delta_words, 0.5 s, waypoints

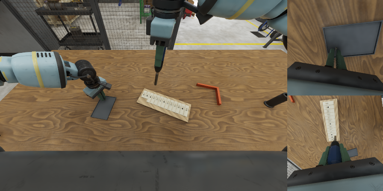R 53 196 288, 0 100 0, -29 0 -96, 28. L -246 482 321, 1 100 -1, -50 0 -87, 8. Base. Head 0 55. Camera 1259, 0 82 57, 100 0 0

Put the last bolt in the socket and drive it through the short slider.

R right 0 close 28 L right 1 down 3 tipaway 0 open 2 B500500500
